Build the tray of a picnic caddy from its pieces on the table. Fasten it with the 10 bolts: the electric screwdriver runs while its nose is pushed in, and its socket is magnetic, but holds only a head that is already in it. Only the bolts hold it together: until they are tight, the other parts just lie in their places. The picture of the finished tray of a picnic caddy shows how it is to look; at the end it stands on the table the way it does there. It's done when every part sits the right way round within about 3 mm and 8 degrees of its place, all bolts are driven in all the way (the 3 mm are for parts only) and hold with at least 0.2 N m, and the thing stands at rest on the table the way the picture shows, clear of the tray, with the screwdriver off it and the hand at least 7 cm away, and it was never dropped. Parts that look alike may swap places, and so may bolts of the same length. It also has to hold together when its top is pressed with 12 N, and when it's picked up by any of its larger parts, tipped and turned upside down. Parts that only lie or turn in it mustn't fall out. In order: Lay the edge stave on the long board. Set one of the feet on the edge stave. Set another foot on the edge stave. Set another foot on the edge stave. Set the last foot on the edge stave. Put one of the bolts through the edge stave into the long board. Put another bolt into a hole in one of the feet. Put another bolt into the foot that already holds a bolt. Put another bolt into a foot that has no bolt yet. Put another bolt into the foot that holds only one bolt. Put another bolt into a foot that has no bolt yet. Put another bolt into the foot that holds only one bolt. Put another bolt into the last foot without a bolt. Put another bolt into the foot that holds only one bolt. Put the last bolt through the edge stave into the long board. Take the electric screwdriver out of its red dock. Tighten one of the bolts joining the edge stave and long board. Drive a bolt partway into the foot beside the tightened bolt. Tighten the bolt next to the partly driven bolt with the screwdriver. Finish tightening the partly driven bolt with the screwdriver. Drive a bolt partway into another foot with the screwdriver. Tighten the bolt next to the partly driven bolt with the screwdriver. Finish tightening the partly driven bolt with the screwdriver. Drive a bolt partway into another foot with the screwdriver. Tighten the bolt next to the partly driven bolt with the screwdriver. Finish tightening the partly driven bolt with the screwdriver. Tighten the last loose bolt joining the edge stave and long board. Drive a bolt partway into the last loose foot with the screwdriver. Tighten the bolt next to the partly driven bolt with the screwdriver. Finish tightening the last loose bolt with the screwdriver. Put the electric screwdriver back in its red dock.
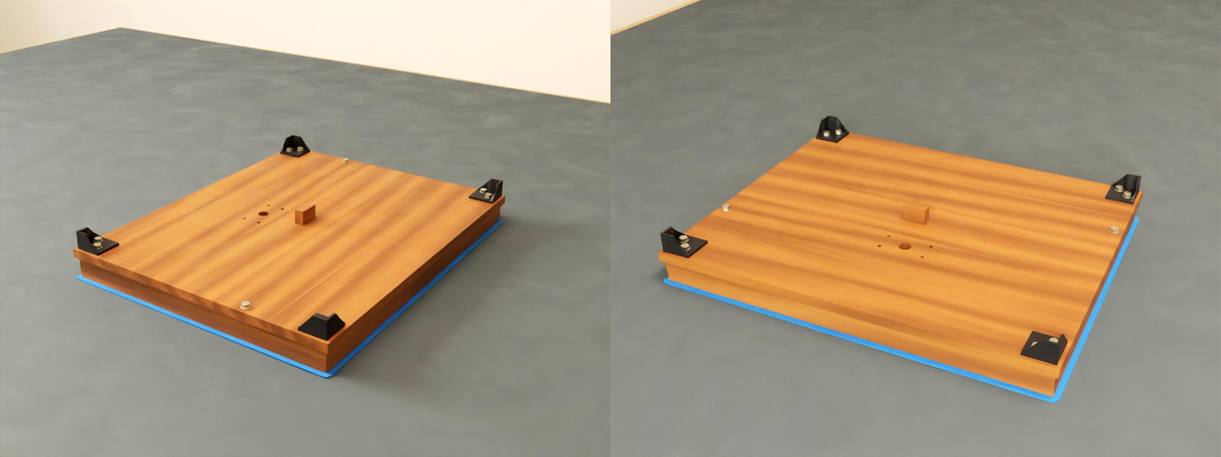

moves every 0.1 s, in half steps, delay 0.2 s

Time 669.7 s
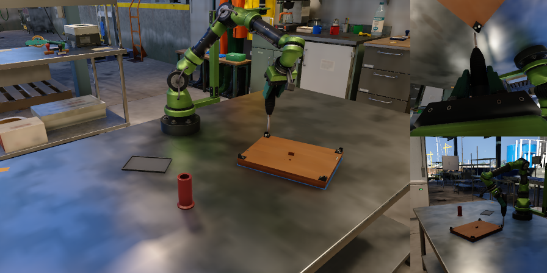C524 R561588540485584553404500471038e524520569

R491492475
R484496462
R484498460
R486496460
R484496462
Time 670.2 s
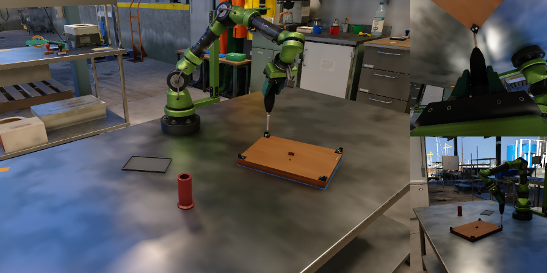C524 R559584535485584553404501471039e523519566

R488498470
R495498485
hold
hold
hold
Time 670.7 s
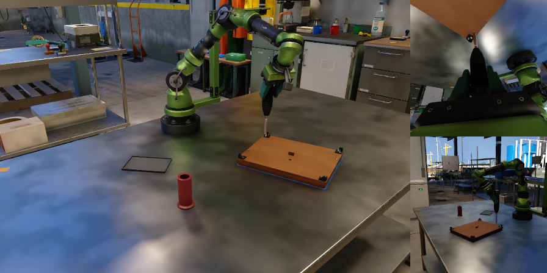C524 R556584527485584553404501471038e523521560

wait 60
R500498500502500500500
R508502498513500504500
R517506495525500505500
R518508490529500504500
R514508489525500503500
R507508493517500503500
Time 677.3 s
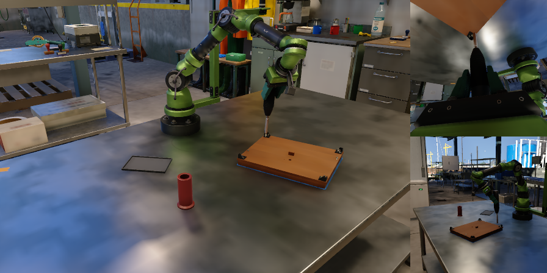C524 R558585527483578561404501471038e525524554

R503508495511502502500
R502506498
Re494502489
R500502500
hold
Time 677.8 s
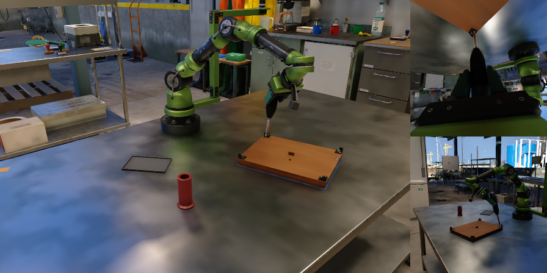C524 R560588525482568571404503472038e525530544

hold
R500500500502500502500
hold
hold
hold
